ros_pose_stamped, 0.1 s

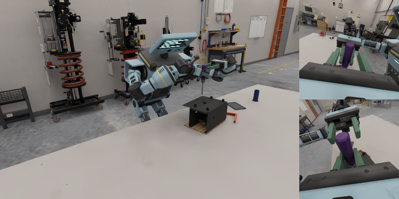R 539 24 342, 8 92 -37, 100 -9 -1, 27. L 541 48 390, -9 -99 -8, -100 9 0, 54. Base. Camera 1352 -924 624, -79 50 -35, 54 84 -4
right_pose: {position: {x: 0.5394, y: 0.0242, z: 0.3422}, orientation: {x: -0.612, y: -0.559, z: -0.411, w: 0.380}}
right_gripper: {position: 0.0273}
left_pose: {position: {x: 0.5414, y: 0.0476, z: 0.3899}, orientation: {x: 0.498, y: -0.542, z: 0.457, w: 0.500}}
left_gripper: {position: 0.0543}
base: {forward: 0.0000, left: 0.0000, turn_left: 0.000}

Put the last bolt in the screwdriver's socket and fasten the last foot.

right_pose: {position: {x: 0.5392, y: 0.0241, z: 0.3428}, orientation: {x: -0.611, y: -0.559, z: -0.412, w: 0.380}}
right_gripper: {position: 0.0000}
left_pose: {position: {x: 0.5421, y: 0.0507, z: 0.3903}, orientation: {x: 0.498, y: -0.542, z: 0.456, w: 0.500}}
base: {forward: 0.0000, left: 0.0001, turn_left: 0.000}
